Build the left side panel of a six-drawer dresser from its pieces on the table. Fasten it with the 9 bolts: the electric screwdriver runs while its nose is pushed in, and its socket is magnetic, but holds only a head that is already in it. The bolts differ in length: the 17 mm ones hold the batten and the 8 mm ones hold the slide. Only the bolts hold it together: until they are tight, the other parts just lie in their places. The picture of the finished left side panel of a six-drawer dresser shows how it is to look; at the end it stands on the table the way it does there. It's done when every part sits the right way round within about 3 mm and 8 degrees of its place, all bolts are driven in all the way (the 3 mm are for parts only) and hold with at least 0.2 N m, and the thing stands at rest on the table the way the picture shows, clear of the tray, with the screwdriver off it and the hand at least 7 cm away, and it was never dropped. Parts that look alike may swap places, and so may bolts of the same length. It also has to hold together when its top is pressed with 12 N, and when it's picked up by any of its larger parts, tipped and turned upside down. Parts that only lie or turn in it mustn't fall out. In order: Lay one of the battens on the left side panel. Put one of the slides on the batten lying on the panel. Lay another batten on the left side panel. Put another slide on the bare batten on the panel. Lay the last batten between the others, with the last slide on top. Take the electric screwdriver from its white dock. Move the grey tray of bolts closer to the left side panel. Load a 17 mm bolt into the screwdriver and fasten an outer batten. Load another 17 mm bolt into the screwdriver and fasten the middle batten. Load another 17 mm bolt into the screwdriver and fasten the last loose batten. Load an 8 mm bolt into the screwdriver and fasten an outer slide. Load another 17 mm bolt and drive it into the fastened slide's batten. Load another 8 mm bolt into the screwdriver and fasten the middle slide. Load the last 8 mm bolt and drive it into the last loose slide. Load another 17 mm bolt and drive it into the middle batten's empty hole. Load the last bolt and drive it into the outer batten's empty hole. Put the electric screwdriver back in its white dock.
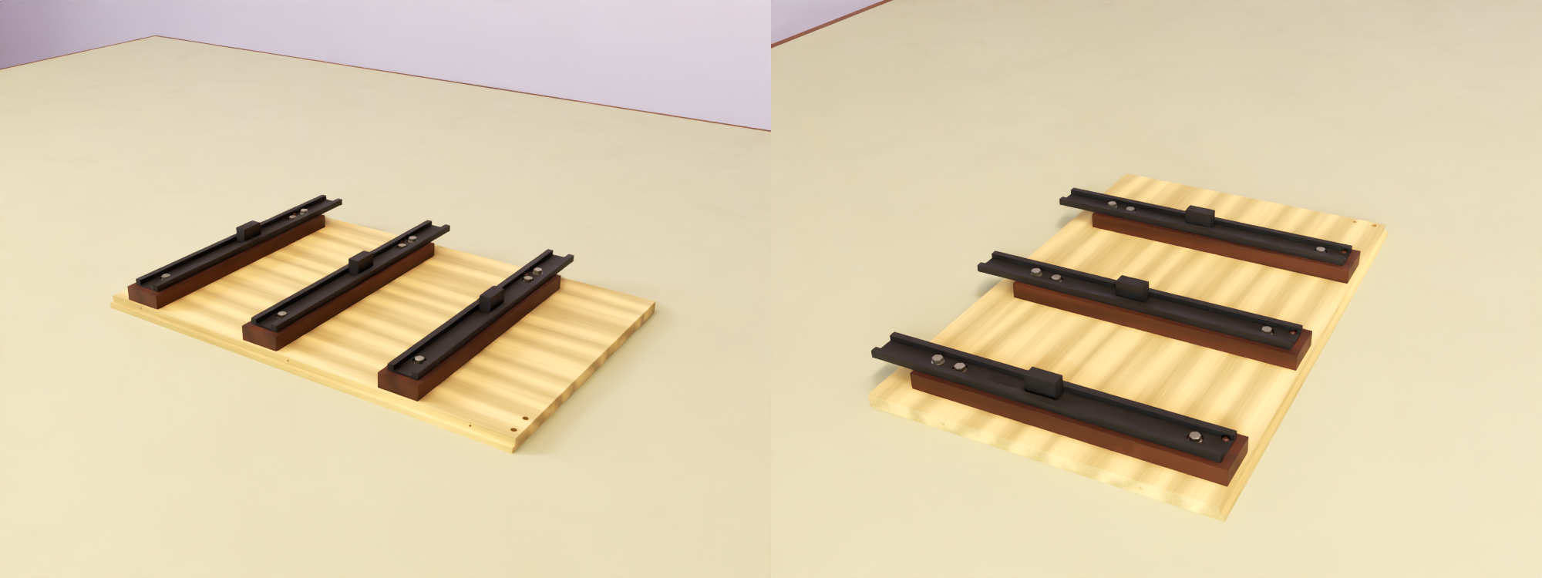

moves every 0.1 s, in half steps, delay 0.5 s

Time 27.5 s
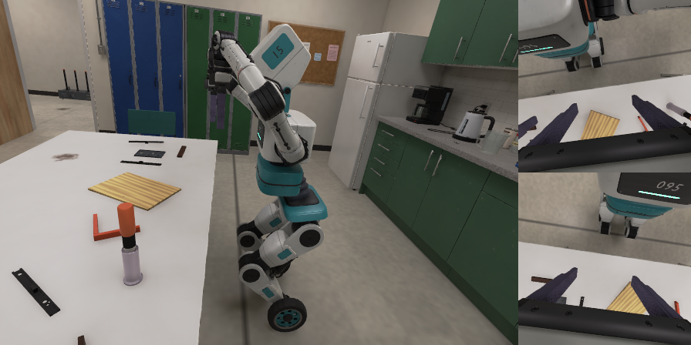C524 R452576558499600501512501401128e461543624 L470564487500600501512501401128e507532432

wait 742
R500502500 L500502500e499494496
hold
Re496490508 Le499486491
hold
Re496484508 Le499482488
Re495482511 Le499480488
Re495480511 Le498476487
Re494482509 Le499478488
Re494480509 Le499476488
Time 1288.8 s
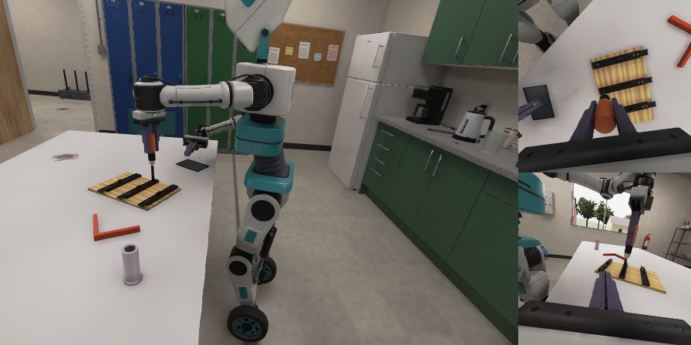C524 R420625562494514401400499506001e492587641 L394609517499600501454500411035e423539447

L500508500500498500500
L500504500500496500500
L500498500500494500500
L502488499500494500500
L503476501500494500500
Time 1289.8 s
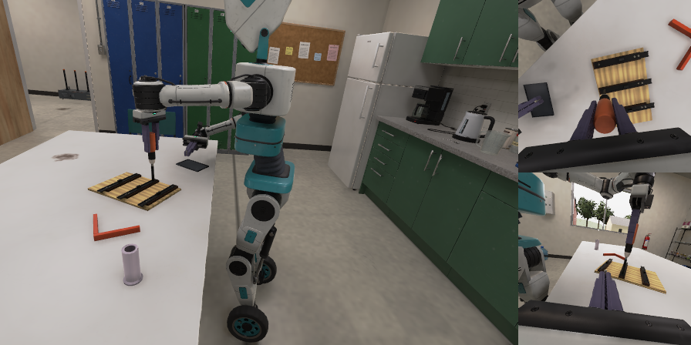C524 R420625562494514401400500506001e492587641 L394608517499600501458500409035e423539447

L538460576500480500500
L541462576500480500500
L543462575502480499500
L541464573500480500500
L538464571501480502500e503474565
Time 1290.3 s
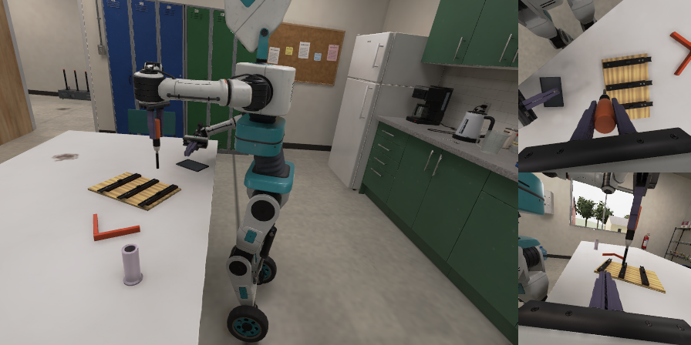C524 R420625562493514401400500507001e493587641 L398594526499600500466500406035e421534452

Re497496499 L534470566501484502500
L532480558502488499500
L528492549502492499500
L524502539
L517504529
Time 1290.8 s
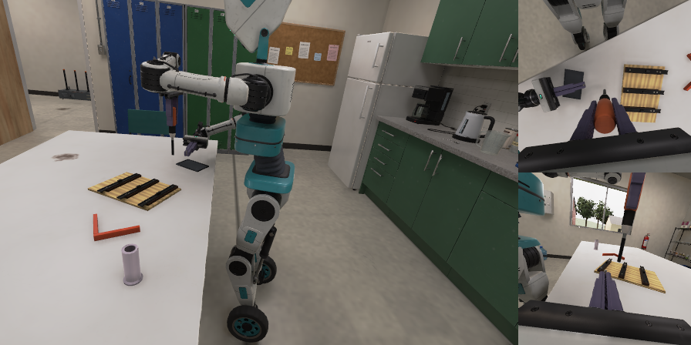C524 R420625562493514401400499507001e493587642 L410583548499600499487499401035e419526475

L512502518
L507500510
hold
hold
hold
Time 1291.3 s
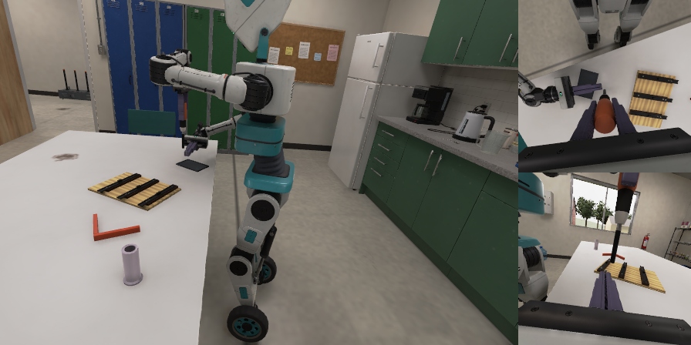C524 R420625562493513401400499507001e493586641 L417581560500600500493500400035e420524485

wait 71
L503502498
L508506497
L509510499
L507512500
R500498500 L506512501
L501508502
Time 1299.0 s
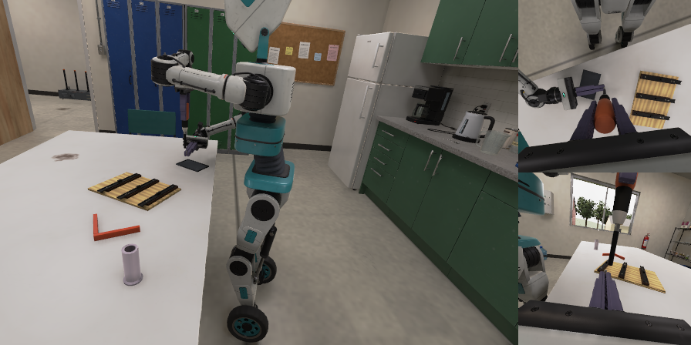C524 R420625562493514401400499507001e493586641 L418582562500600500493500400035e421524488

L501504502
L500502500
hold
hold
hold
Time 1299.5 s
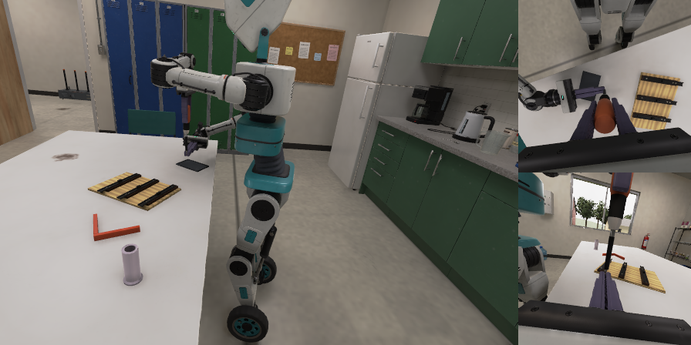C524 R420625562493514401400500507001e493586642 L420585562500600500493500400035e421526487

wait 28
L502502499
L504500499
L503500501500490500500
L501500502500466500500
L499502503500446500500
L499502503500440500500
L500500500500458500500
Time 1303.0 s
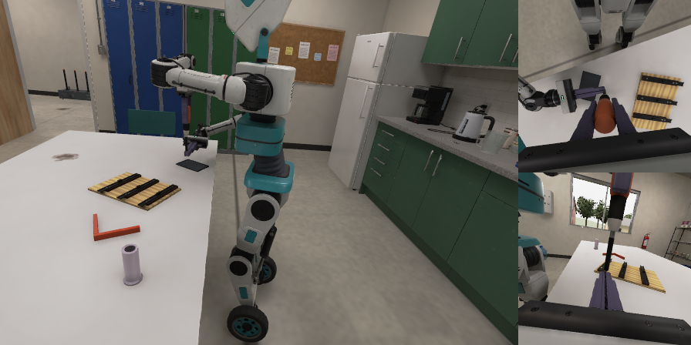C524 R420625562493514401400499507001e493586642 L420585562499600500493500400035e421526487

L500498500500506500500e501494497
L500500500500536500500
L500500500500526500500
L500502500
hold
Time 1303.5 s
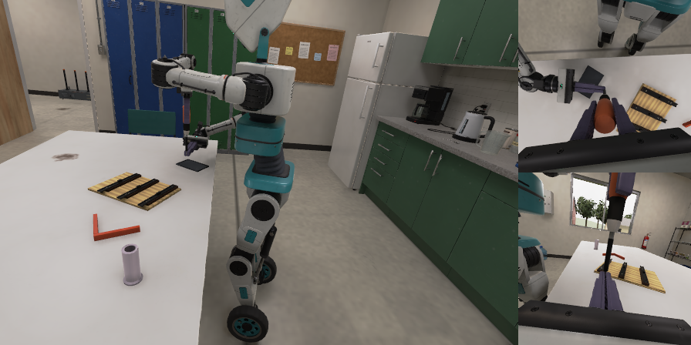C524 R420625562493514401400499507001e493586642 L420585562499600499527499404035e421526488

hold
hold
hold
hold
hold
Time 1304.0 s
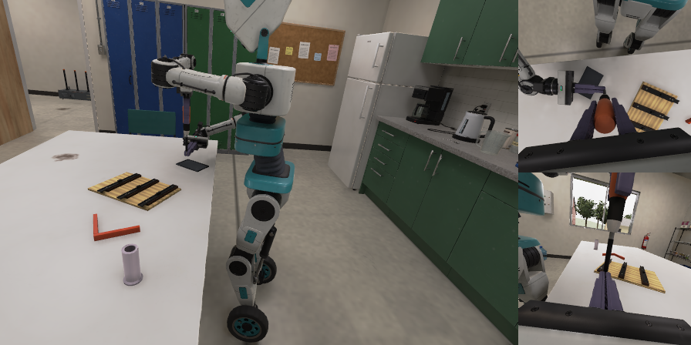C524 R420625562493514401400500507001e493587642 L420586562499600499517500401035e421526488

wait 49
R500498500497500499514
R500500500500500500512
R502500499500500500500
hold
hold
hold
hold
R499500503 L499496496
R501500504 L499498491
